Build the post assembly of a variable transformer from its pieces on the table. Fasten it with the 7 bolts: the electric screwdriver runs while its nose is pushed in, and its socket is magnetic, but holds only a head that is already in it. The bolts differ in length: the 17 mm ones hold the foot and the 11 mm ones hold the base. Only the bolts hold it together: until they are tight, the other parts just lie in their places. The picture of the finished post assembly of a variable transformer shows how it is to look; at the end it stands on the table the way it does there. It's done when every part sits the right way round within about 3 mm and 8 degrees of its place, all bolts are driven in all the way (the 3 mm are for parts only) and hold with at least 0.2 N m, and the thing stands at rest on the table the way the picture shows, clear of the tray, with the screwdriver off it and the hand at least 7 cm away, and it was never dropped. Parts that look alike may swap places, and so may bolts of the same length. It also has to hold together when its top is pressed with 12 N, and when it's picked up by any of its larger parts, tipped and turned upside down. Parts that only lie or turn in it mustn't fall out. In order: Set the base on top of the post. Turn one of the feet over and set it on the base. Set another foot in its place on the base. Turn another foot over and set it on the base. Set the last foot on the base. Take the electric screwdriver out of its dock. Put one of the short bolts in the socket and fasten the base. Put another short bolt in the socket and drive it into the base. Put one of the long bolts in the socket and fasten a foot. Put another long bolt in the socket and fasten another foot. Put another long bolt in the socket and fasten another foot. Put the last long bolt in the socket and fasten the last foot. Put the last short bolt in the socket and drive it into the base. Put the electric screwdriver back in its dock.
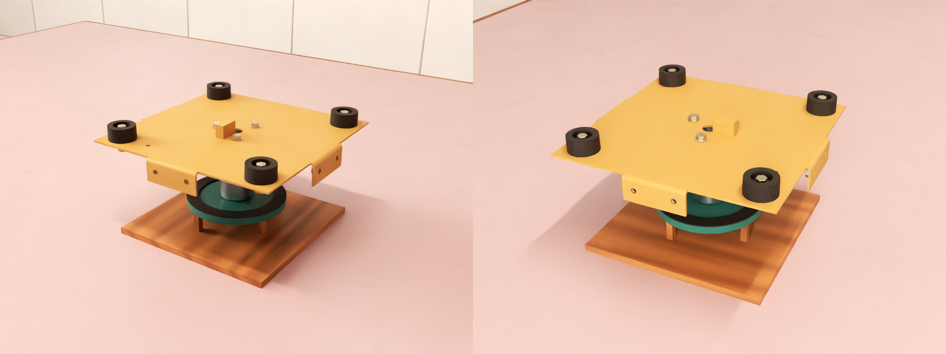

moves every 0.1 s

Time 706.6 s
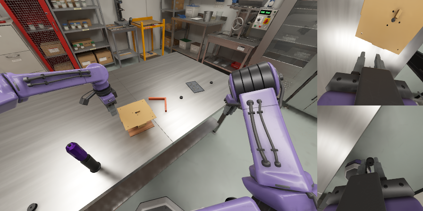C545 R604638374499600500600501493024e557544317 L438615355501600500567500425030e407536280 E489545

hold
R500500500
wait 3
B500500499
R502500498500501500500 L503500501 B500500494
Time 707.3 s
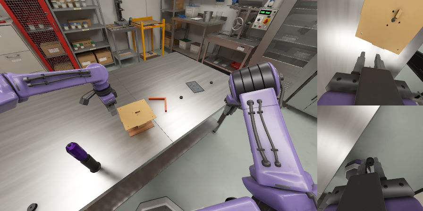C545 R604638374499600500600501493024e557544317 L439615355501600500567500425030e407536280 E489545

R508500494500502500500 L508500503500502500500 B500500485
R517500488500504500500e504499499 L515500506500503500500 B500500474
R525500483500505500500 L523499509500505501500 B500500463
R530500479500506500500 L527499511500506501500 B500500454
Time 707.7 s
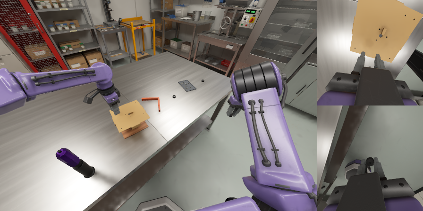C545 R609638370499600500599501489024e557544317 L443615357501600500564500423030e409537280 E489545

R531500477500506500500 L529499511500506500500 B500500447
R529500477500506500500 L527500510500506500500 B500500440
R526500478500505500500 L525500509500505500500 B500500433
R524500479500504500500 L524499508500505500500 B500500427
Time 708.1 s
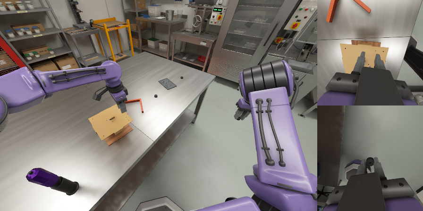C545 R618638364499600500598501483024e560542317 L451614360500600500559500419030e414539283 E489545

R522500481500504500500 L522500507500504500500 B500500423
R519500483500504500500 L519500505500504500500 B500500419
R515500486e505499499 L516500504 B500500417
R511499488500503499500 L512499503501502500500e505505504 B500500416
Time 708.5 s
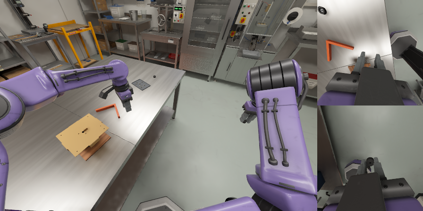C545 R623638359499600500598501479024e563541316 L457615362500600499556499417030e418540285 E489545

R508499492 L508500502 B500500417
L504500501501501500500 B500500418
R500499500500500500500 L499499500 B500500421
R496499503500499500500 L496499499500500500500 B500500424
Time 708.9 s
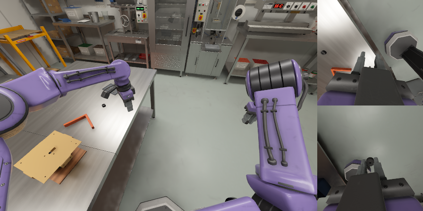C545 R625638357499600500598501478024e563541316 L458614362500600500555500417030e419541286 E489545

R493500506 L493499498500499500500 B500500430
R489500509500498500500 L489500496500498500500 B500500436
R484499513500497500500 L484500495500497499500 B500500444
R481499516500496500500 L481500493500496499500 B500500451
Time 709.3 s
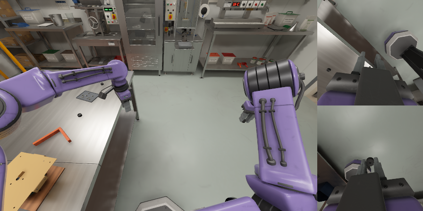C545 R621638360499600500598501480024e563542316 L455614361500600500557500418030e418541286 E489545

R478499519500495500500 L478500492500495500500 B500500460
R475499520500495500500 L476500491500495500500 B500500469
R472500522500494500500 L473500490500494500500 B500500480
R470499523500494500500 L471500489500494500500 B500500490
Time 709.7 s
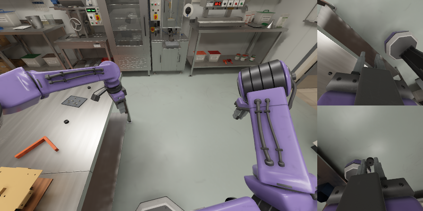C545 R614638367499600500599501486024e561542316 L447614359500600500562500421030e414538284 E489545

R468499523500494500500 L470500488500494500500 B503500497
R470499521500495500500 L473500489500495500500 B511500500
R477500517500496500500e488505503 L479501492499496500500 B522500500
R485502513500497500500 L487502497499497500500 B533500500
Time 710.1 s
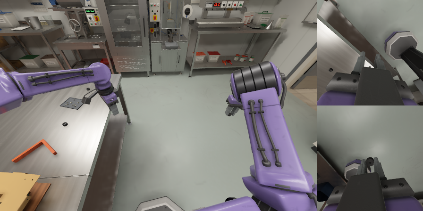C545 R606637373499600500600501491024e558544316 L440614356500600501566500425030e409536280 E489545

R491502510 L493502500 B542500500
R496502505 L496501500 B551500500
B558500500
B564500500
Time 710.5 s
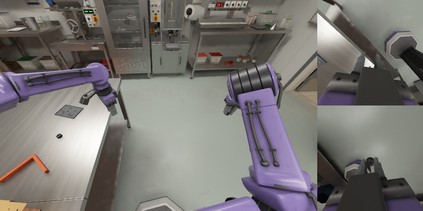C545 R604638374499600500600501492024e557545314 L439614355500600500567500425030e408536277 E489545

B568500500
B570500500
B569500499
R501499499 L501500500 B567500499
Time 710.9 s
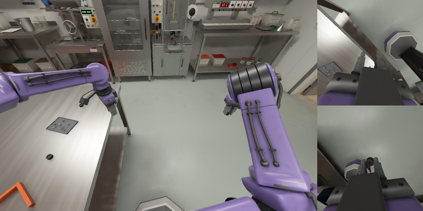C545 R604638374499600500600501492024e557545313 L439614355500600500567500425030e408536276 E489545

B563500499
B558500500
R500499499 L500500499 B550500500
B542500500
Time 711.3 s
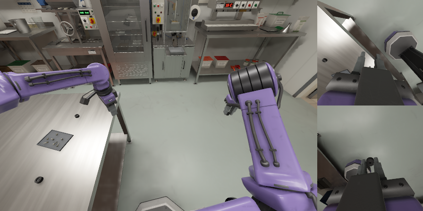C545 R605638373499600500600501492024e557544314 L439615355500600499566499425030e409536277 E489545

B532500499
B521500500
L500498498 B510500500
R499499499 L499498497 B502500503
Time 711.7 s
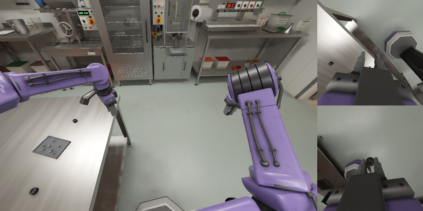C545 R604638373499600500600501492024e556544316 L439615355500600499566499425030e408536279 E489545

R496499501501499500500 L497498496501499500500 B499500508
R491499505500498500500 L492499495500498500500 B499500515
R484500511500497500500 L486500494500497500500 B500500523
R479500514500496500500 L482501493500496500500e486499491 B500500530
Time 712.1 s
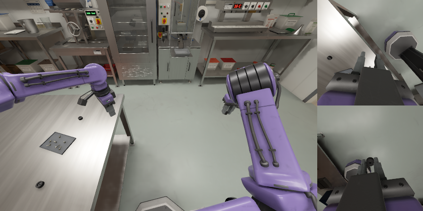C545 R601638376499600500600501494024e556545316 L436614354500600500568500427030e407535280 E489545

R476500515500496500500 L480500490500496500500 B500500537
R476499514500496500500 L480499489500496500500 B500500543
R476499514500496500500 L481499488500496500500 B500500549
R477499514500496500500 L481500490500496500500 B500500554
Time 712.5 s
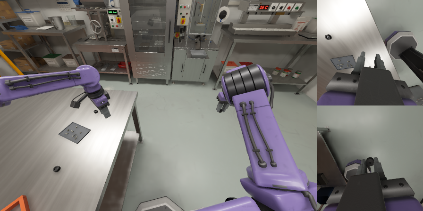C545 R594638380499600500600501498024e555546317 L430614351500600500571500430030e403535277 E489545

R478500513500496500500 L482500490500496500500 B500500560
R479499511500496500500 L483500490500496500500 B500500565
R480499510500496500500 L484500490500496500500 B500500570
R481499510501496500500 L485500491 B500500574
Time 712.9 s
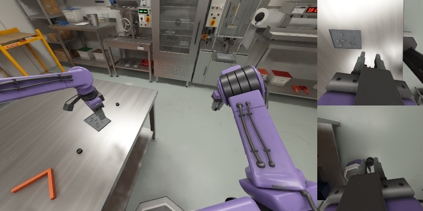C545 R588638384499600500600501503024e553547316 L425615348500600500574500433030e400534275 E489545

R482500509 L487500491500497500500 B500500577
R484500508501497500500e491505501 L488500492 B500500580
R486500507 L489499493500497500500 B500500583
R488499506500498500500 L491499493 B500500585
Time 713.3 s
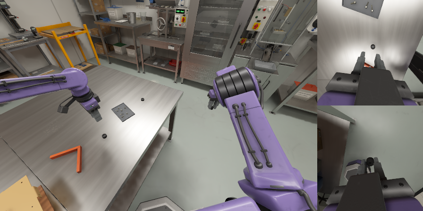C545 R583638386499600500600501505024e551548316 L421614345500600500576500435030e398533272 E489545

R489499505500498500500 L492499494500498500500 B500500587
R491499504 L494500495 B500500588
R493500503500499500500 L495500497500499500500 B500500588
L497500498 B500500587
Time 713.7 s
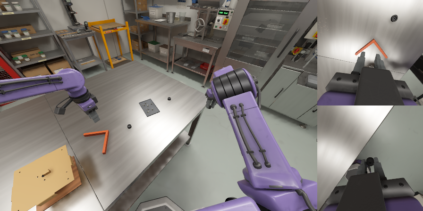C545 R580638388499600500600501507024e550549317 L420614344501600500577500436030e397533271 E489545

R499500500 B500500586
B500500585
R503500498 L502499500 B500500583
R505499498500501500500 L504499501 B500500581
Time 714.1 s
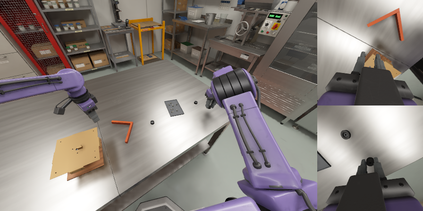C545 R580638387499600500600501507024e550549317 L420614344501600500577500436030e396533270 E489545

R507499496 L505500503500501500500 B500500577
R509499495500502500500 L507500504500502500500 B500500573
R512500494500502500500 L509500506 B500500569
R514500493500502500500 L510499506500502500500 B500500565
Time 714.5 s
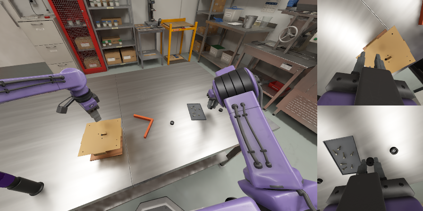C545 R583638386499600500600501505024e550549317 L422614346501600500576500435030e397533271 E489545

R515500492500502500500 L512500507500503500500 B500500560
R517500491500503500500 L513500508500503500500 B500500554
R518500490500503500500 L515500509500504500500 B500500547
R520500489500504500500 L516499509500504500500 B500500541
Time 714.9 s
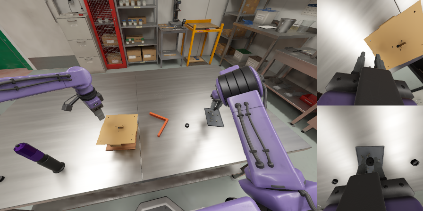C545 R588638383499600500600501502024e551548317 L426614348501600500574499432030e400534273 E489545

R522500488500504500500 L517500509500504500500 B500500535
R522500487500504500500 L518500510500504500500 B500500529
R523500486500504500500 L518500510500504500500e509504512 B500500522
R523500486500504500500 L519500510500504500500 B500500515
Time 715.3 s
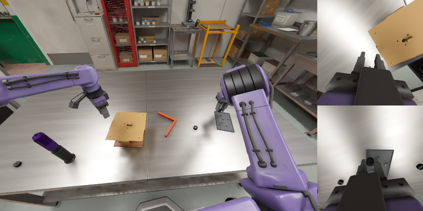C545 R595638380499600500600501498024e553546317 L431615351501600500571499429030e402535275 E489545

R524500485500504500500e508497499 L520500510500504500500 B500500507
R524500484500504500500 L521499510500504500500
R522500485500504500500 L520500509500504500500
R518500488500504500500 L515499507
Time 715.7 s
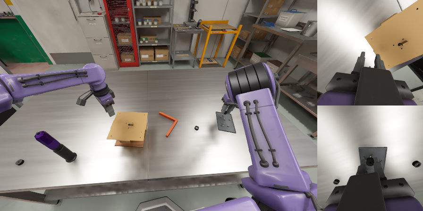C545 R602638375499600500600501494024e555545317 L437614354501600499568499426030e405536278 E489545

R512500492 L510500505501502500500
hold
hold
hold
hold
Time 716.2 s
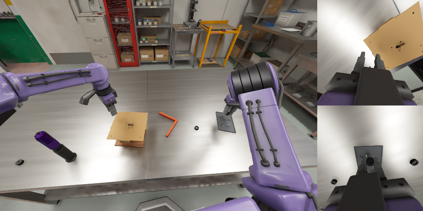C545 R604638374499600500600501492024e556544317 L439614355501600500567500426030e407536280 E489545

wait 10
E502500
E514500
E530500
E539500
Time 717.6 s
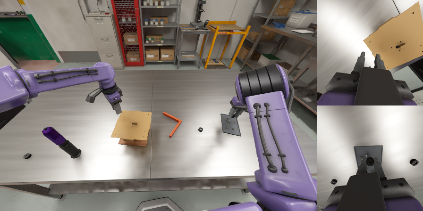C545 R614638366499600500599501485024e562544313 L447614359501600500562500421030e410536286 E492545

E531500
hold
hold
hold
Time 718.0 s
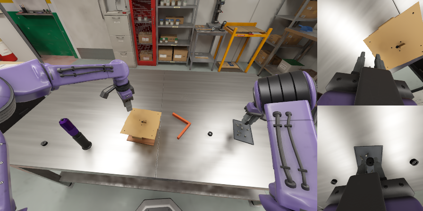C545 R624638356499600500597501477024e568544307 L458614363501600500555500416030e415536293 E497545

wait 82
R498499499500500501500 L501499498500499498500
R492498498500499503500 L503497495500496494500
R481495495500499506500 L508494488500491487500
R465490491500498512500 L515490477499484476500
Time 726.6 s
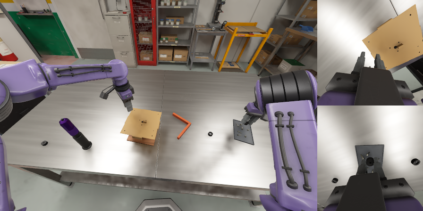C545 R622637355497600500597503477024e568543306 L458614361506600500557497418030e413536292 E497545

R450486486499497517500 L523485468497478465506
R438482483499496522500e497472482 L528479460493473456500
R430480482499495525500 L532475456489471451500
R427478481500495526500 L533473454484471448500
